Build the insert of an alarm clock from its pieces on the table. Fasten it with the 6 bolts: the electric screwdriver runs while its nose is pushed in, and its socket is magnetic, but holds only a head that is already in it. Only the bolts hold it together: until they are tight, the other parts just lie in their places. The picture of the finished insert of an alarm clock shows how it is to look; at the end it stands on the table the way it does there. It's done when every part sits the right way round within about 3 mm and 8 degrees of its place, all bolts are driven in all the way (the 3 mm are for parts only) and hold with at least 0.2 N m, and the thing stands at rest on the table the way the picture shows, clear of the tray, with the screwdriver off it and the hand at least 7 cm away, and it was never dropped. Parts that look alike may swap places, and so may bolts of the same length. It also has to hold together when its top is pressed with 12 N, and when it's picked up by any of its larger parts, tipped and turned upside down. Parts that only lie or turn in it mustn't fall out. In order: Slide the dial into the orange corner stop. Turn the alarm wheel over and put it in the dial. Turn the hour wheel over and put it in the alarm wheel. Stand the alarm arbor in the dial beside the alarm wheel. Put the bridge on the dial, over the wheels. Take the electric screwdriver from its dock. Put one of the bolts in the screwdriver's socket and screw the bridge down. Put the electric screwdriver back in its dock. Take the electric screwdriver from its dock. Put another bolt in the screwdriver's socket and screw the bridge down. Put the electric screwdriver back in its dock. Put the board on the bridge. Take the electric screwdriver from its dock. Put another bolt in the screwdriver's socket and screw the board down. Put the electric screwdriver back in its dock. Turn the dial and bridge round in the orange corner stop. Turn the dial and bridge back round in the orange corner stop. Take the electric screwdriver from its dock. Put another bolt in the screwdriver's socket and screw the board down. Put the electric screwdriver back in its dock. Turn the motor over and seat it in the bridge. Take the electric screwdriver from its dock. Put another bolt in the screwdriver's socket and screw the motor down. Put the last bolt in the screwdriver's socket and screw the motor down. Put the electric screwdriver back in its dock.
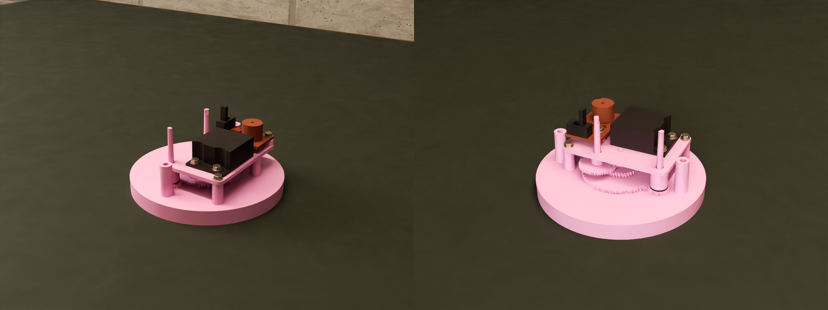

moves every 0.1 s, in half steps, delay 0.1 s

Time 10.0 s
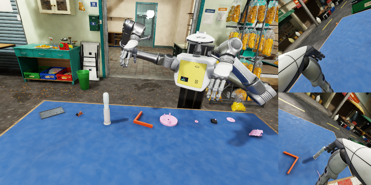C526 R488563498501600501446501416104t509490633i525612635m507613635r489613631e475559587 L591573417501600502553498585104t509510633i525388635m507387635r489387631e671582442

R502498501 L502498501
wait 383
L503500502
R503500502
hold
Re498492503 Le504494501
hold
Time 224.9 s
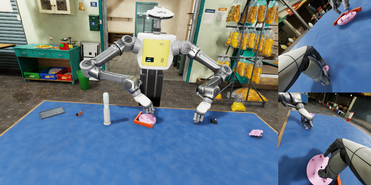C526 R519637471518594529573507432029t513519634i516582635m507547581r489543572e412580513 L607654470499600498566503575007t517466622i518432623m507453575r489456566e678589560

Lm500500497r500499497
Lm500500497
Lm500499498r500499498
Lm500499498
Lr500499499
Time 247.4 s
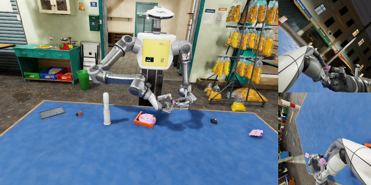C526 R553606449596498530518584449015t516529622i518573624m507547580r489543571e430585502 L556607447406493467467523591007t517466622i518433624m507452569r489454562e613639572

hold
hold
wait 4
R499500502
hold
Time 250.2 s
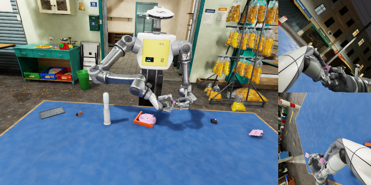C526 R554606449596498529518584449007t517534622i518568623m507547571r489544563e430586502 L557607447406493467467523591007t517466622i518433624m507452569r489454562e613639572

Rt500505499r500502499
Rt500505499
Rt500505499
Rt500505499
hold
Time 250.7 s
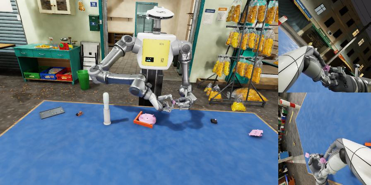C526 R554606449596498529518584449008t517534622i518567623m507548570r489546562e430586502 L557607447406493467467523591007t517466622i518433624m507452569r489454562e613639572

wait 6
Rt500505498
Rt500505498
hold
Rt500505499
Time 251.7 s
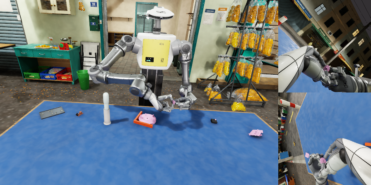C526 R554606449596498529518584449008t517534622i518567623m507548570r489546562e430586502 L557607447406493467467523591007t517466622i518433624m507452569r489454562e613639572

Rt500505499
Rt500505499
Rt500505499
hold
hold
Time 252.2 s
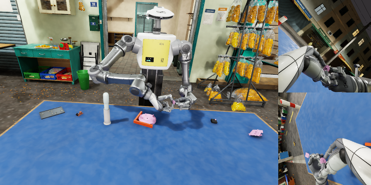C526 R554606449596498529518584449008t517534622i518567623m507548570r489546562e430586502 L557607447406493467467523591007t517466622i518433624m507452569r489454562e613639572

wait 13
Lt502495498
Rt500505498
Rt500505498
hold
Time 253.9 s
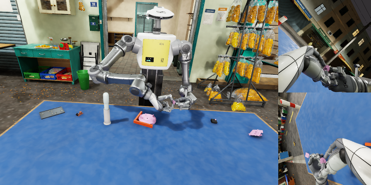C526 R554606449596498529518584449008t517534622i518568623m507548570r489546562e430586502 L557607447406493467467523591007t517466622i518433624m507452569r489454562e613639572

Rt500505499
Rt500505499
Rt500505499
hold
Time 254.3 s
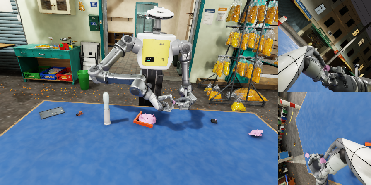C526 R554606449596498529518584449008t517534622i518567623m507548570r489546562e430586502 L557607447406493467467523591007t517466622i518433624m507452569r489454562e613639572

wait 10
Rt500505498 Lt502495499
Rt500505498
hold
Rt500505499
Rt500505499
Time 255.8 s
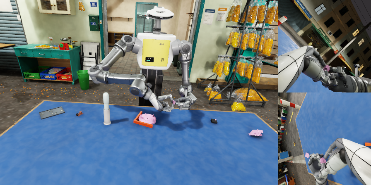C526 R554606449596498529518584449008t517534622i518568623m507548570r489546562e430586502 L557607447406493467467523591007t517466622i518433624m507452569r489454562e613639572

Rt500505499
hold
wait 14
Rt500505498
Rt500505498
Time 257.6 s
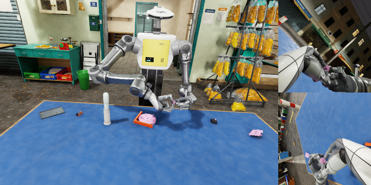C526 R554606449596498529518584449008t517534622i518567623m507548570r489546562e430586502 L557607447406493467467523591007t517466622i518433624m507452569r489454562e613639572

Rt500505499
Rt500505499
Rt500505499
hold
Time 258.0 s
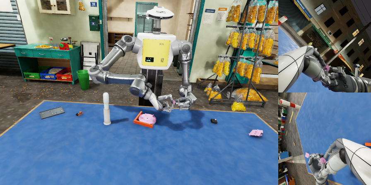C526 R554606449596498529518584449008t517534622i518567623m507548570r489546562e430586502 L557607447406493467467523591007t517466622i518433624m507452569r489454562e613639572

hold
Rt500505498
Rt500505498
Rt500505499
Rt500505499
Rt500505499
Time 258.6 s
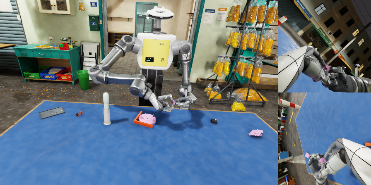C526 R554606449596498529518584449008t517534622i518567623m507548570r489546562e430586502 L557607447406493467467523591007t517466622i518433624m507452569r489454562e613639572

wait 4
Rt500505498
Rt500505498
Rt500505499 Lt501496499
Rt500505499 Lt501496499
